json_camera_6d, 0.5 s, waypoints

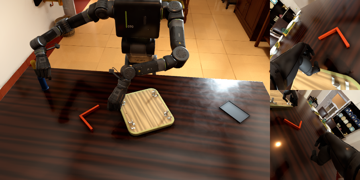R -507 -63 1227, 3 89 45, 42 40 -82, 6, tips 18 32 107, 18 62 108, 6 43 74, -10 40 66, -21 39 60. L -109 101 1157, 1 73 68, 59 -55 59, 13, tips 17 -27 106, 17 -67 108, 6 -43 74, -10 -40 66, -21 -39 60. Base. Camera 943, -1 -73 -68
{"right": {"position": [-0.507, -0.063, 1.227], "rotation": [0.907, -0.217, 0.362, 0.421, 0.396, -0.816], "gripper": 0.006, "thumb": [0.018, 0.032, 0.107], "index": [0.018, 0.062, 0.108], "middle": [0.006, 0.043, 0.074], "ring": [-0.010, 0.040, 0.066], "little": [-0.021, 0.039, 0.060]}, "left": {"position": [-0.109, 0.101, 1.157], "rotation": [-0.807, -0.397, 0.438, 0.591, -0.554, 0.586], "gripper": 0.013, "thumb": [0.017, -0.027, 0.106], "index": [0.017, -0.067, 0.108], "middle": [0.006, -0.043, 0.074], "ring": [-0.010, -0.040, 0.066], "little": [-0.021, -0.039, 0.060]}, "base": [0.000, 0.000, 0.000]}

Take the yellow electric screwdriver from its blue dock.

{"right": {"position": [-0.536, -0.110, 1.260], "rotation": [0.714, 0.173, 0.679, 0.633, 0.256, -0.731], "gripper": 0.006, "thumb": [0.018, 0.032, 0.107], "index": [0.018, 0.062, 0.108], "middle": [0.006, 0.043, 0.074], "ring": [-0.010, 0.040, 0.065], "little": [-0.021, 0.039, 0.060]}, "left": {"position": [-0.109, 0.100, 1.157], "rotation": [-0.807, -0.396, 0.439, 0.591, -0.554, 0.586], "gripper": 0.013, "thumb": [0.017, -0.028, 0.107], "index": [0.017, -0.067, 0.108], "middle": [0.006, -0.043, 0.074], "ring": [-0.010, -0.040, 0.066], "little": [-0.021, -0.039, 0.059]}, "base": [0.000, 0.000, 0.000]}
